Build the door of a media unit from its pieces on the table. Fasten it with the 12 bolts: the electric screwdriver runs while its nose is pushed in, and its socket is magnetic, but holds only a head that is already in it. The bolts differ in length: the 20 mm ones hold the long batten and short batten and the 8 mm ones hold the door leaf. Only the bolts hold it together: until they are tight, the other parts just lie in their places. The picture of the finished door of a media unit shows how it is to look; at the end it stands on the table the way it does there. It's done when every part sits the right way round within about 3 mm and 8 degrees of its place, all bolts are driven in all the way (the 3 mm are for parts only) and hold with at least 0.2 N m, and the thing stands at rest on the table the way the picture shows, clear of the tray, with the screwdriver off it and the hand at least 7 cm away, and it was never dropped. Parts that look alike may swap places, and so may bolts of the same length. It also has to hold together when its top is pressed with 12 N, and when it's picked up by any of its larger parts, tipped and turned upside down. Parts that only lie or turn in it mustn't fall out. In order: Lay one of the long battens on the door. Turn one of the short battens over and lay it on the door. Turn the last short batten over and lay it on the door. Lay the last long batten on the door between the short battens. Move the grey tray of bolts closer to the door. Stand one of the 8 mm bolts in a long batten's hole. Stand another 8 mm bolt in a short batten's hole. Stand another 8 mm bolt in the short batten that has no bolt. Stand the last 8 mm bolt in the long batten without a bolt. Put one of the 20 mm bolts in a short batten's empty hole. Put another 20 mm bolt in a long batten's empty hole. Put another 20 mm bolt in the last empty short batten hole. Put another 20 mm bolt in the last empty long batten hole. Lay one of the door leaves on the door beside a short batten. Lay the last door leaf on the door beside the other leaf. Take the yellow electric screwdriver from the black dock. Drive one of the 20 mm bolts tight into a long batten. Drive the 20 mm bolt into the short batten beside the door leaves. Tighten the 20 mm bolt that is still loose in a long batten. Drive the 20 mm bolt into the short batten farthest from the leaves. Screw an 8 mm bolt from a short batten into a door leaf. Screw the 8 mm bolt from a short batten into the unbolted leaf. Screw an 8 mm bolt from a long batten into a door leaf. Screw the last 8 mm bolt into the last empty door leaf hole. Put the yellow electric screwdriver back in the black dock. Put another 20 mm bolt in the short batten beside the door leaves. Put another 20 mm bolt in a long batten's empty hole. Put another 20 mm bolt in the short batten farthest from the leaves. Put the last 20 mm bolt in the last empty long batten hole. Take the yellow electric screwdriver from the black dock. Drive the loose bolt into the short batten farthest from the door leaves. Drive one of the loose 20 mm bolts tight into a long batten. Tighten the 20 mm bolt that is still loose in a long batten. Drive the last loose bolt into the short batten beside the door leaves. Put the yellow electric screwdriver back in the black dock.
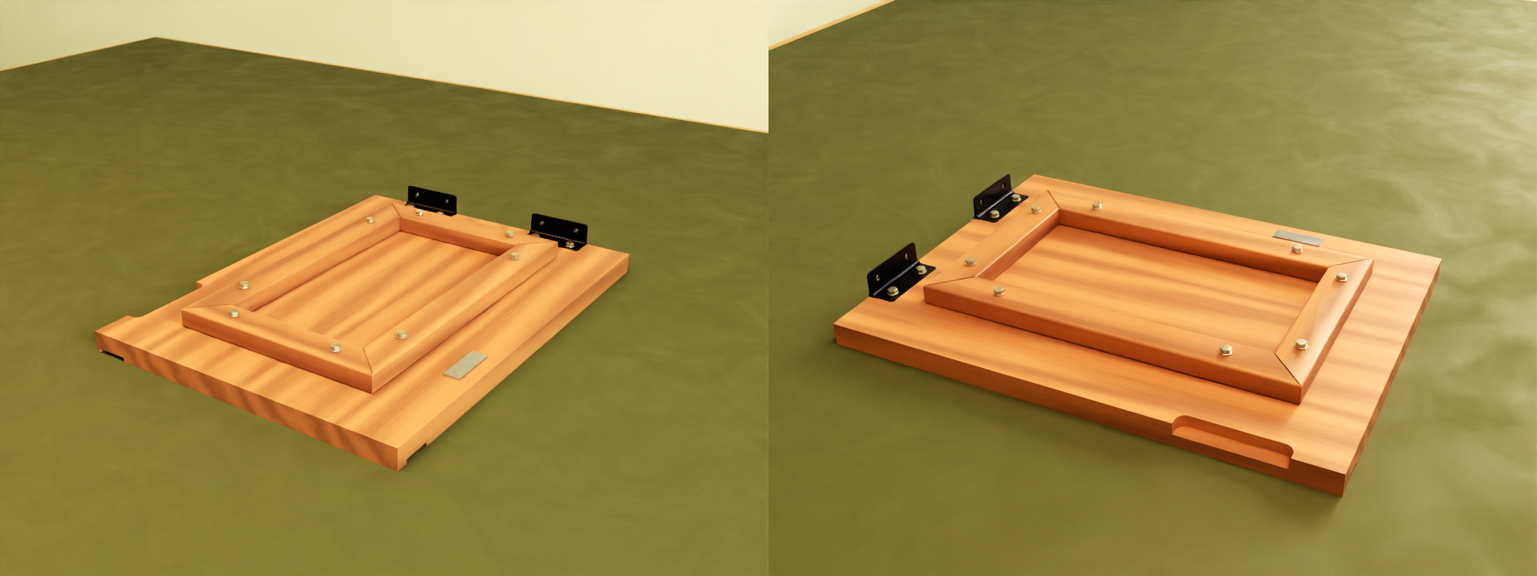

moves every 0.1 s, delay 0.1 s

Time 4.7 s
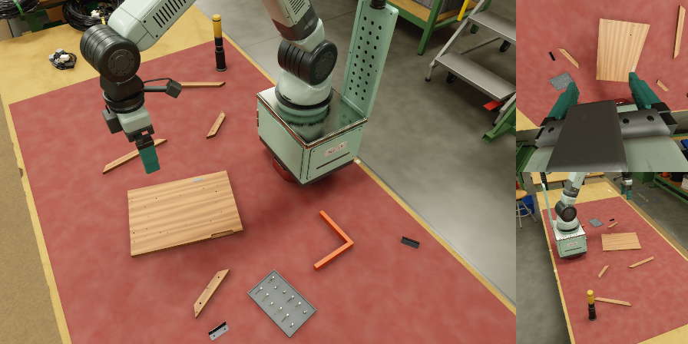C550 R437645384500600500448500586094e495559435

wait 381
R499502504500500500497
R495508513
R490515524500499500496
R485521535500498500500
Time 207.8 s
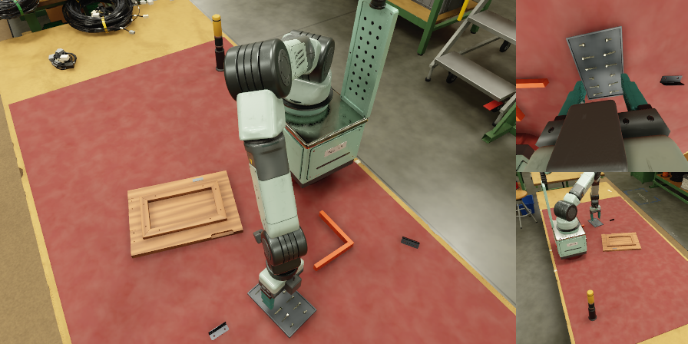C550 R509726343500600500427499432068e497600388

R500514501
R500510500
R501509500
hold
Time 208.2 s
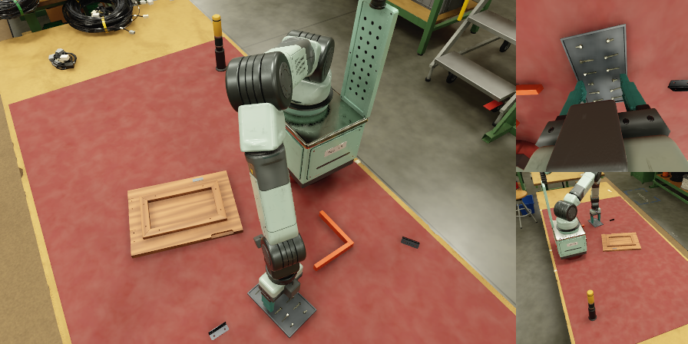C550 R509731343500600500427500432064e498604386

hold
R500500500
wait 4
R500501499
hold
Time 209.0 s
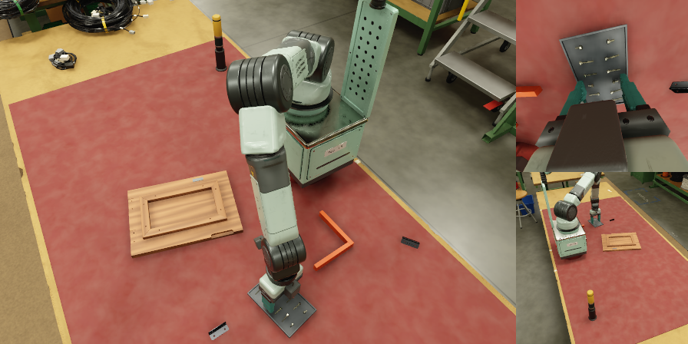C550 R509732343500600499427499432064e498604386

R500502499
R500502500
R500502500
R500502500
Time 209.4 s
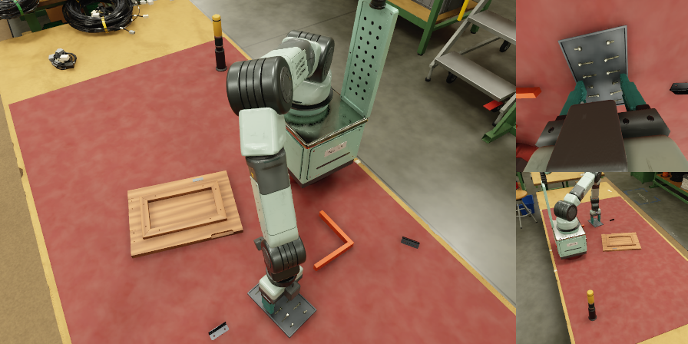C550 R509732343500600499427499432064e498605386

R500502500
R500502500
R500502500
hold
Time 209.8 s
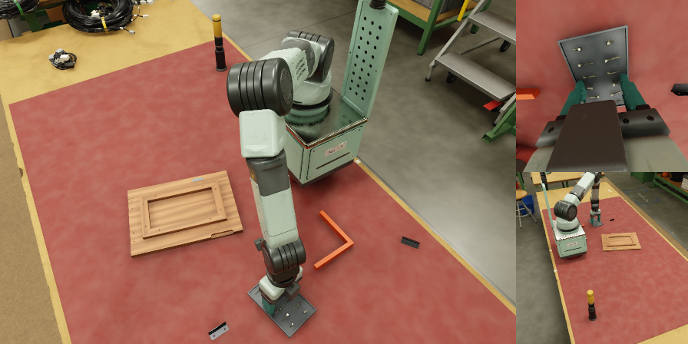C550 R509733343500600499427500432064e498606386

R500501500
R500501500
hold
R500501500
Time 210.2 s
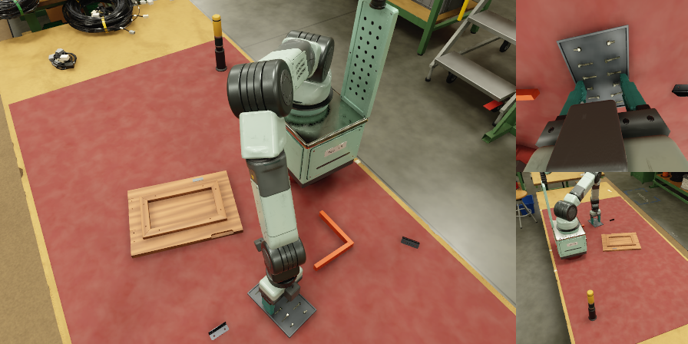C550 R509734343500600500427500432064e498606385

hold
R500502500
hold
hold
R500501500
hold
hold
R500502500
hold
hold
R500501500
hold
hold
R500502500
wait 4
Re510499497
R500502500500500500515
hold
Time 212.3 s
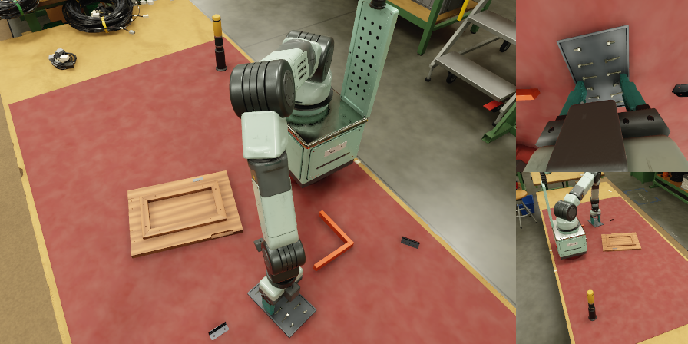C550 R509734343500600500427500432064e499606385

hold
R500502500
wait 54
R500499500
R500489501
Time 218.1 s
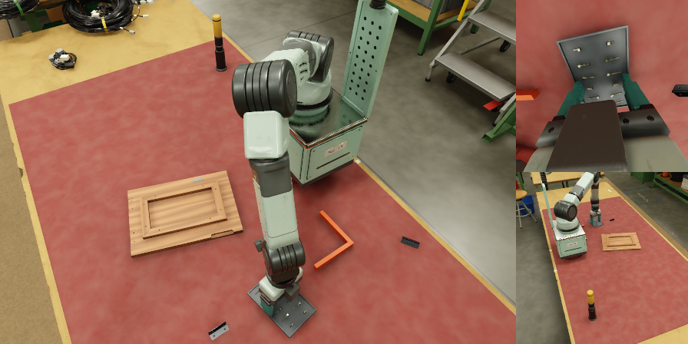C550 R509734343500600500427500432072e500606385

R500476502
R499466500499502500500
R497467501499506500500
R493473503500512500500
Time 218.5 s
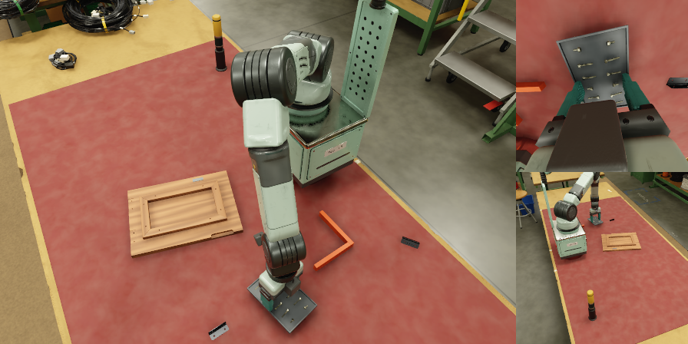C550 R509725343500600500425500433072e500597389

R488481506500518500500
R483488509500524500500
R481494512500528500500
R481496512500530500500
